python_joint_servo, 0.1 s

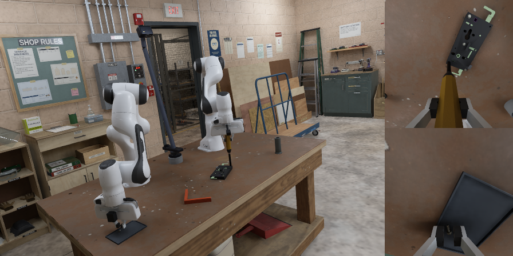R joints -17 32 -20 128 28 23 -179, 460 -705 28, 0 0 -100, 88 48 0, 13. L joints -35 3 71 140 -4 40 -5, 444 73 194, -1 1 -100, -70 -71 0, 28. Camera 1510 -1163 643, -73 66 -21, 69 72 -13
right.servo_j([-0.302, 0.567, -0.352, 2.241, 0.494, 0.404, -3.133])
right.gripper.move(0.013)
left.servo_j([-0.606, 0.047, 1.245, 2.444, -0.073, 0.692, -0.086])
left.gripper.move(0.028)

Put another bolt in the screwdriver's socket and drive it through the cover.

left.servo_j([-0.603, 0.055, 1.241, 2.458, -0.095, 0.668, -0.072])
left.gripper.move(0.000)
